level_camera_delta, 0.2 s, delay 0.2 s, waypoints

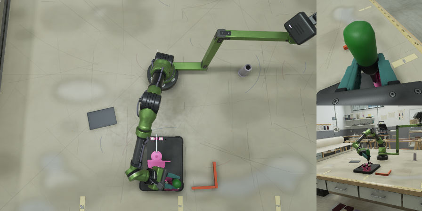R 85 1198 -134, 82 53 -22, -26 0 -97, 36. Camera 1364, 1 98 18, 100 -1 0

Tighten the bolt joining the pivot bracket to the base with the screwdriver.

R500508501501500503485
